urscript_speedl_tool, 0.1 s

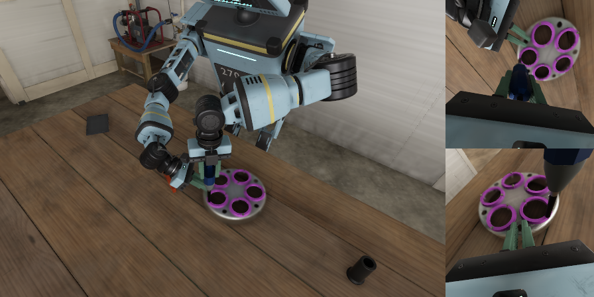R -31 664 548, 81 58 -8, -10 0 -100, 10. L -18 533 487, 0 100 0, 98 0 20, 33. Base. Camera 713, 3 67 75, 100 -4 0

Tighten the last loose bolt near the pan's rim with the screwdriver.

speedl(in_tool([0.000, 0.000, 0.000, 0.00, 0.00, 0.00]), a=5) # right
rq_move(232) # right
speedl(in_tool([0.000, 0.000, -0.030, 0.00, 0.00, 0.00]), a=5) # left
rq_move(255) # left
set_base([0.000, 0.000, 0.00])
